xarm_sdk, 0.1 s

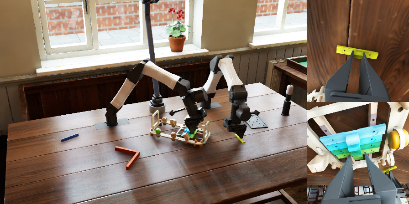R 368 59 50, 29 30 -91, -70 71 1, 27. L 460 293 22, -1 -1 -100, 100 -7 -1, 17. Camera 1708 -642 952, -84 30 -44, 34 94 -1
right.set_servo_cartesian([367.7, 58.9, 49.7, 179.4, 24.3, -135.6])
right.set_gripper_position(306)
left.set_servo_cartesian([459.9, 293.3, 22.4, -179.7, 0.7, 85.9])
left.set_gripper_position(192)

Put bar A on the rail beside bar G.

right.set_gripper_position(362)
left.set_servo_cartesian([459.6, 293.1, 25.3, -179.8, 0.8, 85.8])
left.set_gripper_position(174)
